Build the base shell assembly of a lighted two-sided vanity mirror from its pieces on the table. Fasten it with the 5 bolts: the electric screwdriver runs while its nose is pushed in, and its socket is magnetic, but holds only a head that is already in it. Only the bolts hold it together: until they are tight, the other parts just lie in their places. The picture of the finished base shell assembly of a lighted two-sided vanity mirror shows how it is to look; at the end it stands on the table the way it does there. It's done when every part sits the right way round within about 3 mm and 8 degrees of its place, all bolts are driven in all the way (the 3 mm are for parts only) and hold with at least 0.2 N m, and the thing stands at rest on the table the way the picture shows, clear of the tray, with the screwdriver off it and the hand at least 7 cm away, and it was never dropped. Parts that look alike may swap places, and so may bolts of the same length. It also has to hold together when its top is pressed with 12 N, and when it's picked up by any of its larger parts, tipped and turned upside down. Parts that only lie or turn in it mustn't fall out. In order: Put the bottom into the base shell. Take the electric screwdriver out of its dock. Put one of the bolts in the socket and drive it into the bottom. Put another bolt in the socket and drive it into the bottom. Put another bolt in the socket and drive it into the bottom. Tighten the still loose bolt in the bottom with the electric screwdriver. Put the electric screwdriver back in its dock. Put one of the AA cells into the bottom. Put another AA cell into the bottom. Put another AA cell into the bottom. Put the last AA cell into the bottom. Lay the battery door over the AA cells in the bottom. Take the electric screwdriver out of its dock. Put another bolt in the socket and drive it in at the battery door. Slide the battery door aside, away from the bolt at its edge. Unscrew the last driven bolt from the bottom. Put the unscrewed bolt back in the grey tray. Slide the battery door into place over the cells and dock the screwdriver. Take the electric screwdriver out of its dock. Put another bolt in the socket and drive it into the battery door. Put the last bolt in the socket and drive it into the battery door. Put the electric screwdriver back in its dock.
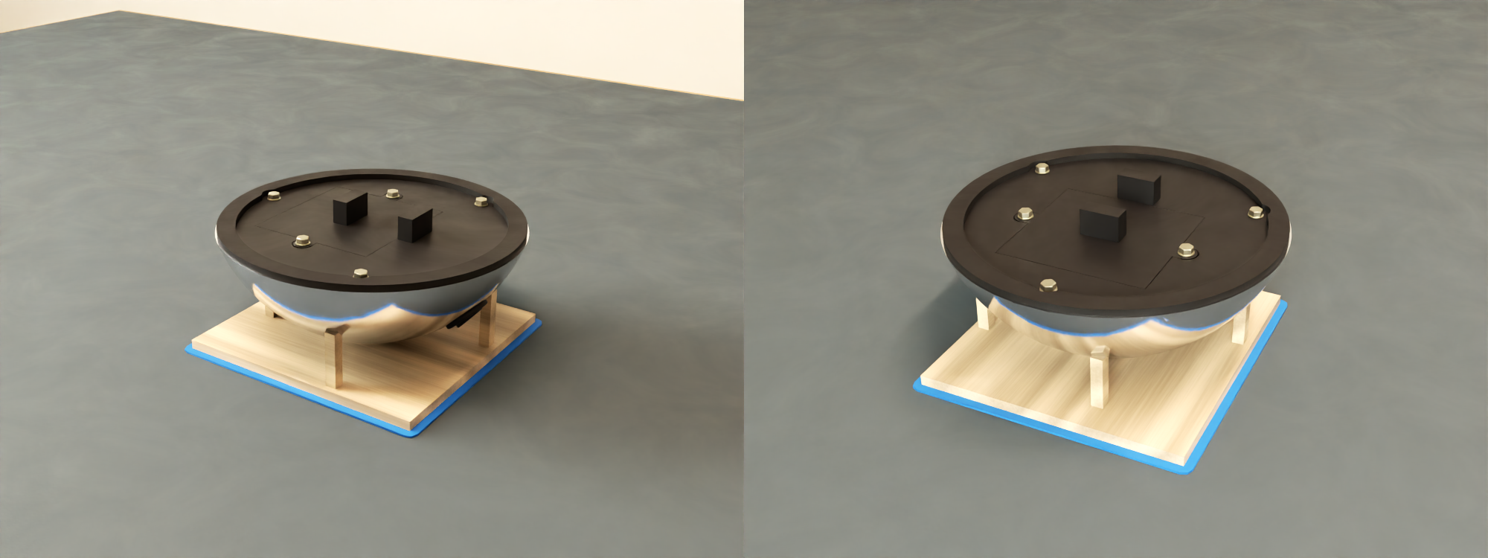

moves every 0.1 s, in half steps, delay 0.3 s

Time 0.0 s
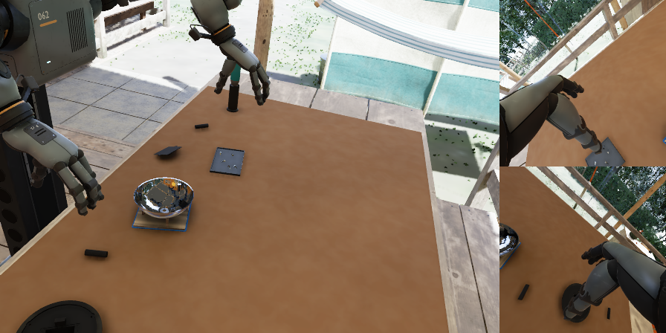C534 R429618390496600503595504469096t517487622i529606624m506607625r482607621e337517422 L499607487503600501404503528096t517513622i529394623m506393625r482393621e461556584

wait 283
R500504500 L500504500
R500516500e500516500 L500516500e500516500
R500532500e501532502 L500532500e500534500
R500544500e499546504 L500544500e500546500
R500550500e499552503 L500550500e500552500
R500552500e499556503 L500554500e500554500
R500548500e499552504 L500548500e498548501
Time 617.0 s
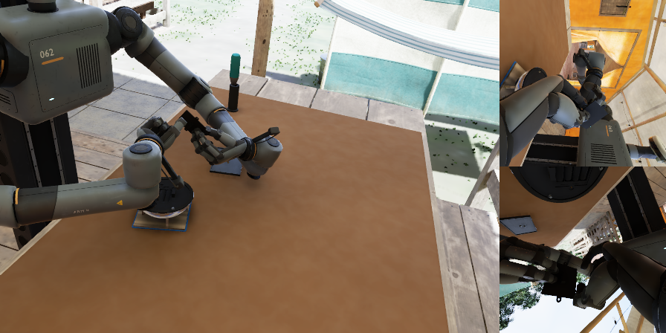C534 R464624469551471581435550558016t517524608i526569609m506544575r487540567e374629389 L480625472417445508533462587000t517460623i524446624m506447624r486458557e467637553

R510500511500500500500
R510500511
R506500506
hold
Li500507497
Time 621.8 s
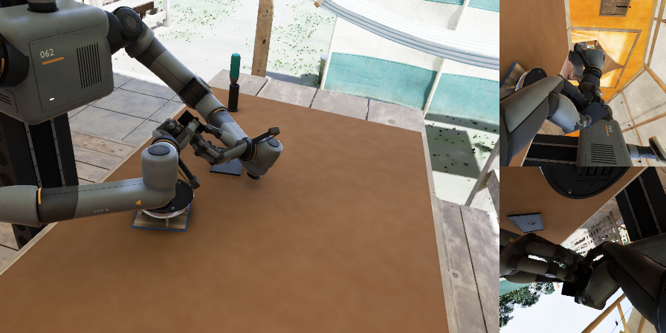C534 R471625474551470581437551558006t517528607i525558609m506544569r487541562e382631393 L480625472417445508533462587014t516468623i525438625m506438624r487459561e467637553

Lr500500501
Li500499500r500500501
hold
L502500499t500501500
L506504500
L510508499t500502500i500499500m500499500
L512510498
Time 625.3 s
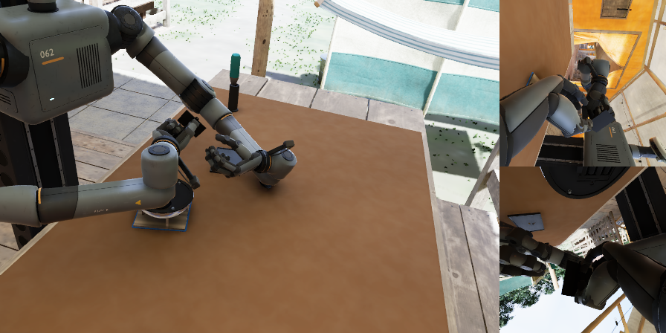C534 R471625474551470581437551558006t517528607i525558609m506544569r487541562e382631393 L491633471417445508533462587029t516476623i526431625m506431624r487460567e470634540

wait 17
L503500501
R500494500499502504500 L515502505503494497500
R500486500500506511500 L526504512507488495500
R499484498500510517500 L534494530511484494500
R499486498499514522500 L535480549513480493500
R499488498498516524500 L527458565510478492500
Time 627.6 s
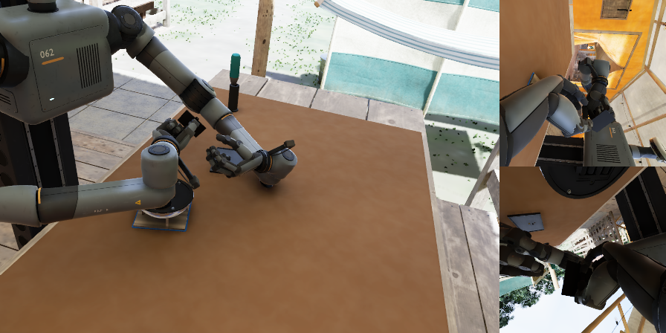C534 R471625474551471581436550559006t517528607i525558609m506544569r487541562e382630393 L492633471416445506531461587029t516476623i526431625m506431624r487460567e471633540

R501492496497518529500 L516438575510478492500e492478620
R502496493498518530500 L496426572507484495500
R504500492498518530500 L478422563500490500500
R505504490498520530500 L465430544494498502500
R507506489496520531500 L456438526491504505500
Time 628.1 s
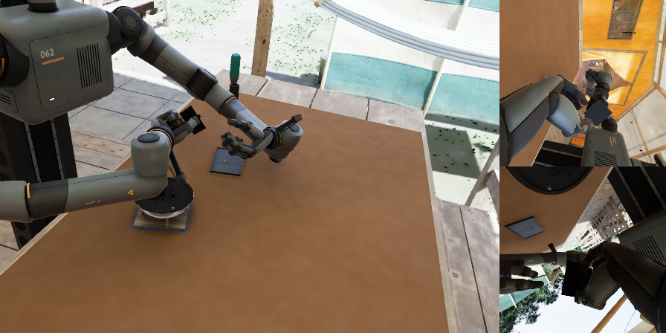C534 R471622473567484573436537567006t517528607i525558609m506544569r487541562e378627389 L499625484414452485512451586029t516476623i526431625m506431624r487460567e470630562

R507508489498518530500 L457454511488508508500
R507510489499518532500 L462468501486510509500
R507512489499520532500 L471482497487510507500
R507514489496520531500 L484492497491510505500e502506493
R509514488496520531500 L493498498495506504500
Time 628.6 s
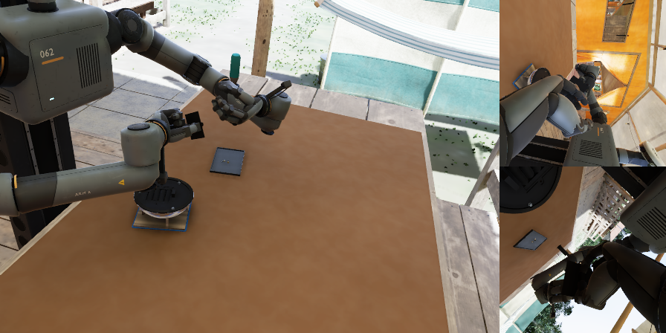C534 R473623470580508560440521577006t517528607i525558609m506544569r487541562e376620385 L490608495415449486512455589029t516476623i526431625m506431624r487460567e464628579

R509516490498518530500
R509516490499518532500
R509516490499520532500
R509516490496520531500
R509518490496518531500
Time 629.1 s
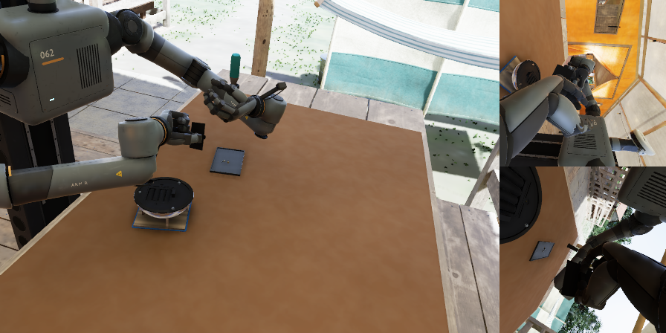C534 R475628467583534544451506587006t517528607i525558609m506544569r487541562e377612381 L486605494417445495519462590029t516476623i526431625m506431624r487460567e463629578

R511518490498518530500
R510520488498520530500
R510520488496520531500
R511518490496520531500
R511520490499520532500
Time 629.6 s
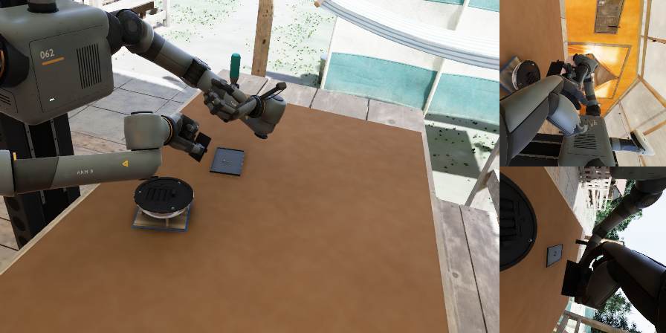C534 R478634464575561527470495595006t517528607i525558609m506544569r487541562e382601379 L486605494417445495519462590029t516476623i526431625m506431624r487460567e463630578

R511522490499518532500
R511522490496518531500
R511522490496520531500
R511522490498520530500
R513522489498520530500
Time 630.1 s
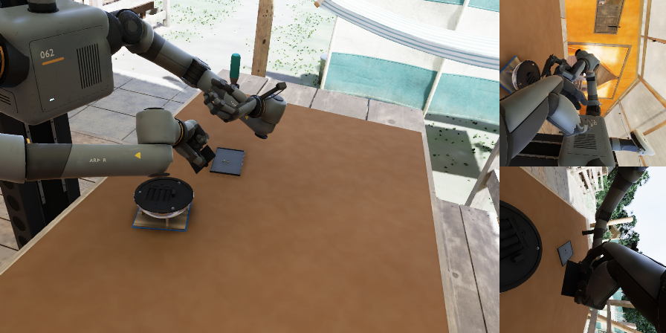C534 R481639461559579514488492599006t517528607i525558609m506544569r487541562e388594380 L486605494417445495519462590029t516476623i526431625m506431624r487460567e463630578

R512522492498518530500
R512522492498518530500
R512522492496518531500
R512522492496520531500
R511520494499518526500
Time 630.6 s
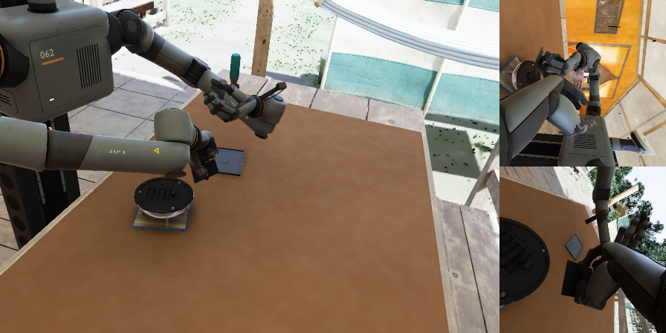C534 R484646458535594503508494599006t517528607i525558609m506544569r487541562e396588384 L486605494417445495519462590029t516476623i526431625m506431624r487460567e463629578

R507516495498514524500
R505514496499512520500 L500498500
R506510498499510515500
R503508497498508513500
R502504499499506509500
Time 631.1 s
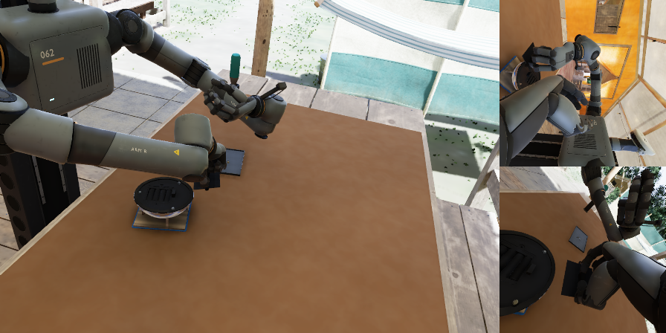C534 R487652456507600497526501597006t517528607i525558609m506544569r487541562e406585390 L486605494417445495519462590029t516476623i526431625m506431624r487460567e463629578

R500502500499504504500
Re503490503
Le500498500
hold
hold
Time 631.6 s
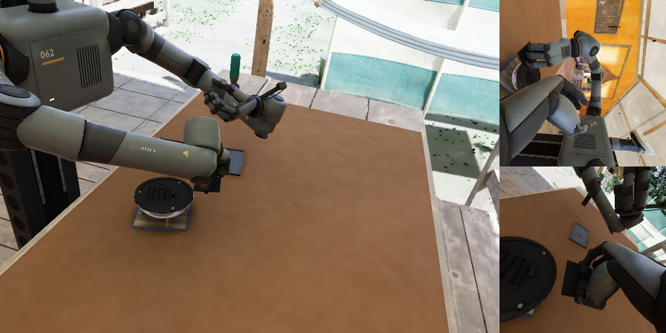C534 R487653456498600496532504595006t517528607i525558609m506544569r487541562e408584391 L486605494417445495519462590029t516476623i526431625m506431624r487460567e463628578

R502496499
hold
hold
hold
hold
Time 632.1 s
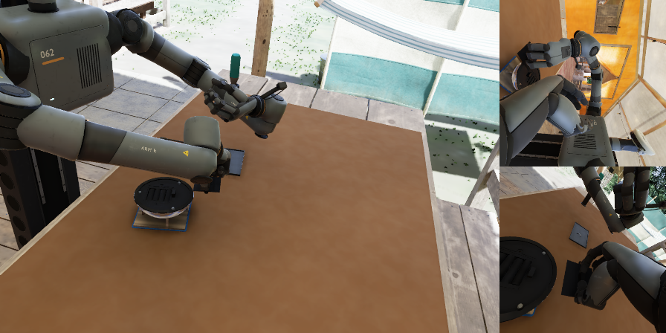C534 R487653456498600496531504595006t517528607i525558609m506544569r487541562e408584391 L486605494417445495519462590029t516476623i526431625m506431624r487460567e463629578

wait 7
R487498500501500502500
R472496499501500504500
R456494501502500506500
R440496504502500506500e467482478
R429502504502500506500
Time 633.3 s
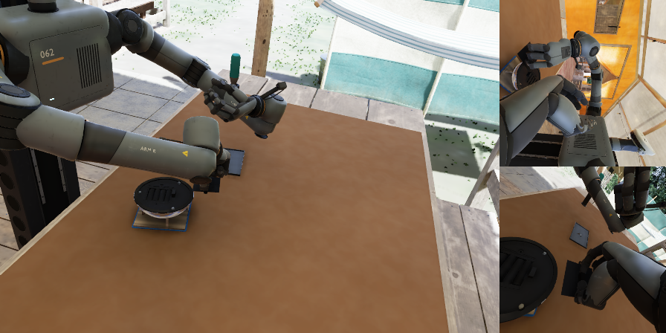C534 R486653456497600496531504595006t517528607i525558609m506544569r487541562e407584391 L486605494417445495519462590029t516476623i526431625m506431624r487460567e463629578

R422506502503498508500
R424512502503498508500
R433516503505500507500
R446520502505500507500
R458526502
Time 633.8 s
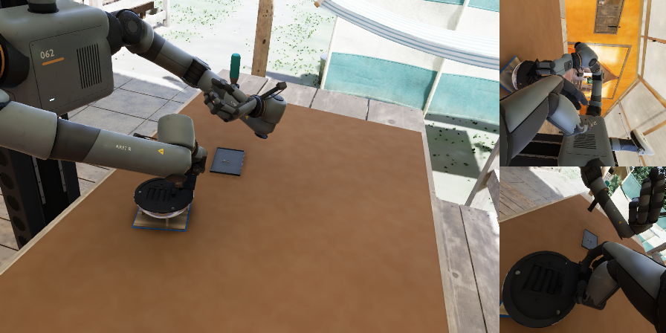C534 R469653456492600498531505595006t517528607i525558609m506544569r487541562e398581385 L486605494417445495519462590029t516476623i526431625m506431624r487460567e463629578

R473528501501500504500
R486526503
R494518502501498502500
hold
hold
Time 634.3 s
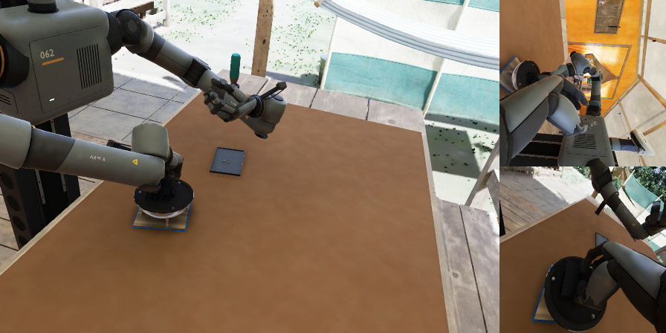C534 R456659456488599500531503595006t517528607i525558609m506544569r487541562e390582381 L486605494417445495519462590029t516476623i526431625m506431624r487460567e463629578

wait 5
R501502497500502500500
R503504497
R501506497
R500506500
R500504500
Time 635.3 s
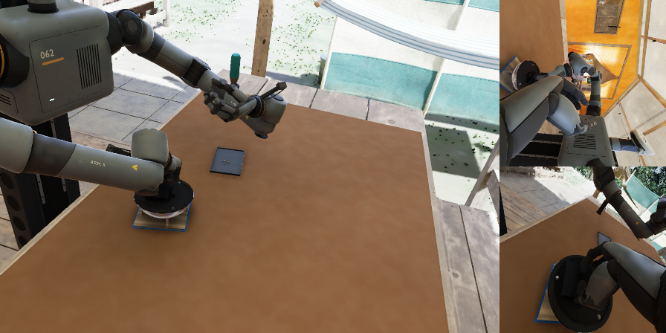C534 R455662457487599501530503595006t517528607i525558609m506544569r487541562e390584381 L486605494417445495519462590029t516476623i526431625m506431624r487460567e463629578

R500504500
R502502499
R504502499
R504500501499502498500
R504500501499502496500
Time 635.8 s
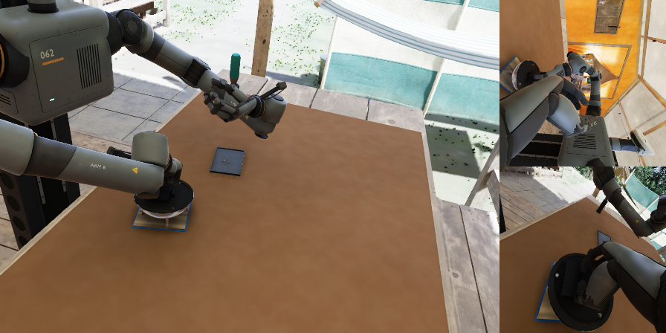C534 R456663456487599501531503595006t517528607i525558609m506544569r487541562e391584381 L486605494417445495519462590029t516476623i526431625m506431624r487460567e463629578

R502502499497502492500
R498504501497502491500
R498504501496502489500
R498504501496502489500
hold
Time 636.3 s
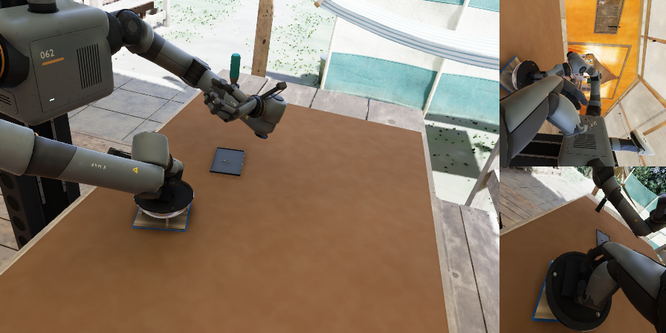C534 R457664456490599500532504595006t517528607i525558609m506544569r487541562e390584381 L486605494417445495519462590029t516476623i526431625m506431624r487460567e463629578

R499502498499500496500
R501500496
R499500496498500501500
R499500496
hold
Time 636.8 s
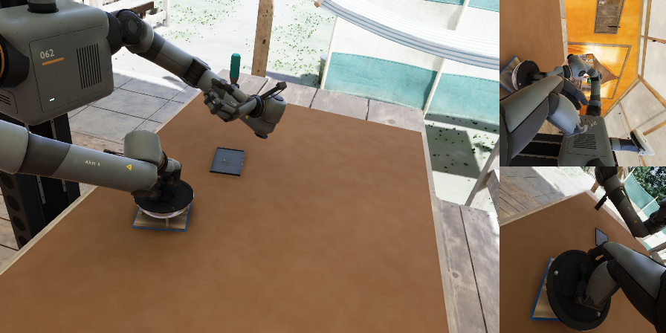C534 R457665456497600497533503594006t517528607i525558609m506544569r487541562e389583380 L486605494417445495519462590029t516476623i526431625m506431624r487460567e463629578

R501500496498500501500
hold
R500500500
R499500504
R498500505
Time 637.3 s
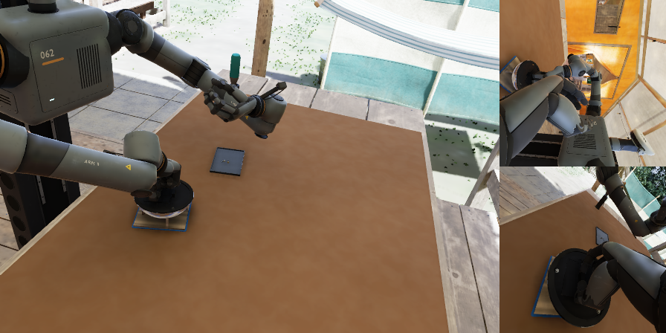C534 R457665455497600496533505594006t517528607i525558609m506544569r487541562e389583380 L486605494417445495519462590029t516476623i526431625m506431624r487460567e463629578

R498500505
Rt501501500
hold
hold
hold
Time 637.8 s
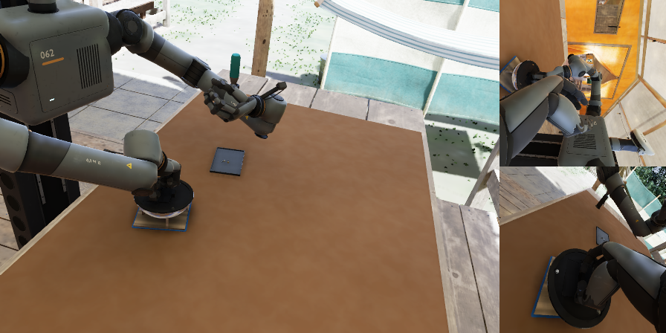C534 R456665456497600496533505594006t517528607i525558609m506544569r487541562e389583380 L486605494417445495519462590029t516476623i526431625m506431624r487460567e463629578

hold
Ri500498499
Ri500499500
Rt500499500i500501500
Rt500498500i500501500
Rt500497500i500502500
R500500500t500497500i500502500
Ri500502500
Rt500496500i501508500m500500503r500499502
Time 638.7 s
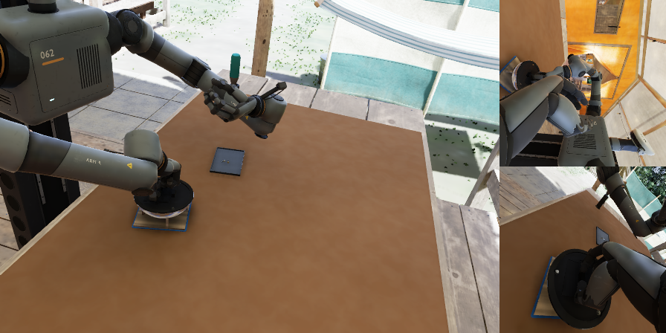C534 R456665456497600496533505594007t517528608i525559609m506544569r487541562e389583380 L486605494417445495519462590029t516476623i526431625m506431624r487460567e463629578

Rt501499500m500500504r500499504
Rm500500504
Rm500500503r500500503
R500490500i500501500
R500478500
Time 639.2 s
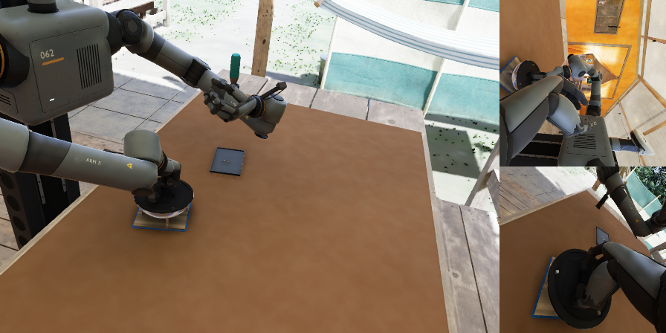C534 R456665456497600496533505594016t517523608i526567609m506544572r487540563e389583380 L486605494417445495519462590029t516476623i526431625m506431624r487460567e463629578

R509474501
R520476501
R527476499
R525478499
R516486498
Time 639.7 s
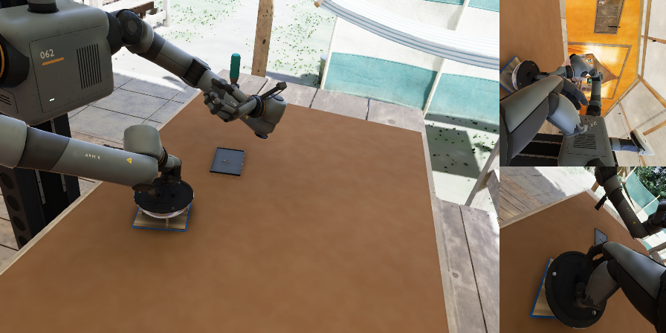C534 R457661456497600496533505594016t518524608i526569609m506544575r487540566e389581380 L486605494417445495519462590029t516476623i526431625m506431624r487460567e463629578

hold
hold
hold
hold
hold
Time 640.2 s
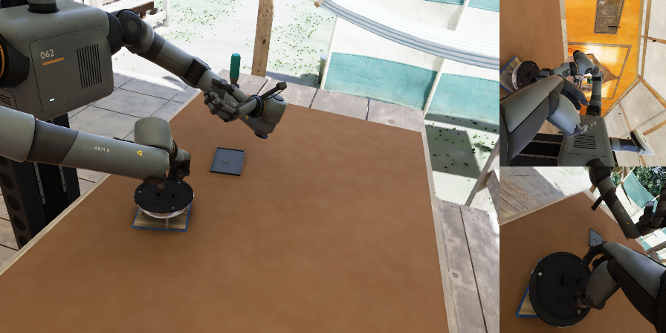C534 R462657456497600496533505594016t518524608i526569609m506544575r487540566e391580381 L486605494417445495519462590029t516476623i526431625m506431624r487460567e463629578

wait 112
Ri500501500
Rt513506503i501515506m500501510r500499503
Rt536525502i504541507m500516537r500501521
Rt548544491i506563493m500562549r498533550
Rt538555476i506560476m500603519r493584541
Ri504533479m500595484r491601506
Rt503521486i502514486
Rt498508495m500517482r497531479
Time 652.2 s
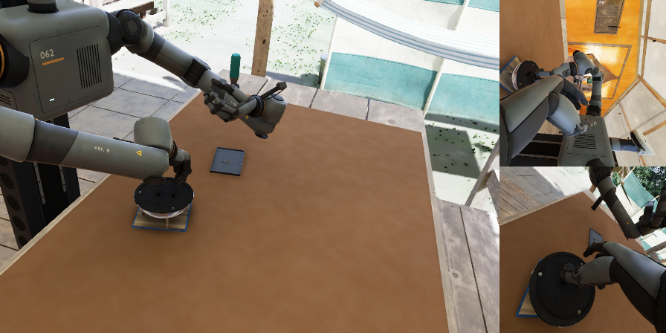C534 R462657456497600496533505594031t562553608i531622613m506579624r487553606e391580381 L486605494417445495519462590029t516476623i526431625m506431624r487460567e463629578

Rt499504497m500505494r499511488
hold
hold
Rr500501499
hold
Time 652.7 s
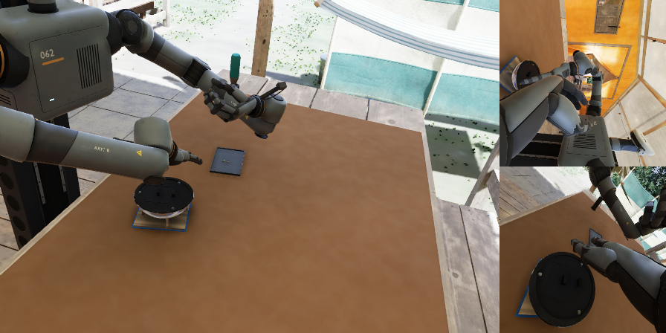C534 R462657456497600496533505594049t571586587i534646593m506656597r478646595e391580381 L486605494417445495519462590029t516476623i526431625m506431624r487460567e463629578

hold
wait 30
L500498500
L500482500
L500466500
L498460501
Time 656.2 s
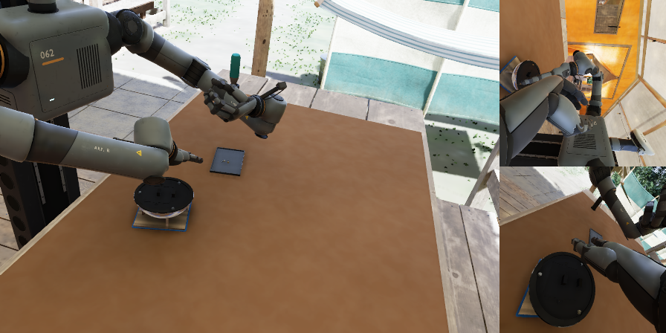C534 R462657456497600496533505594048t571587586i534646593m506656597r478648593e391580381 L486605494417445495519462590029t516476623i526431625m506431624r487460567e463629578

L498462501
L501478502
L501492502
hold
hold
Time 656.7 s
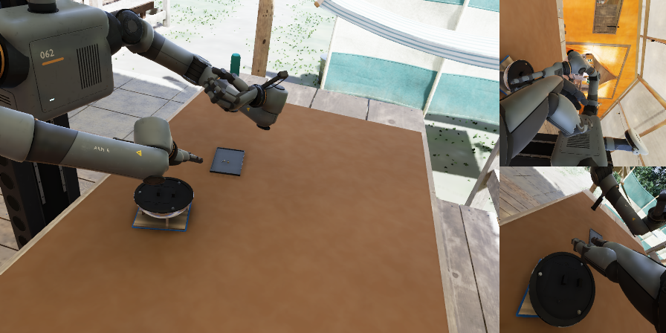C534 R462657456497600496533505594048t571587586i534646593m506656597r478648593e391580381 L486596495417445495519462590029t516476623i526431625m506431624r487460567e464628579

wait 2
R501500502 B500500502
R502500506 L500500506500498500500 B498500509
R507500513499496498500 L502500516500496500500 B496500519
R511498524499494498500 L503500531499494498500 B495500530
R515498531500492500500 L501500540499492498500 B493500540
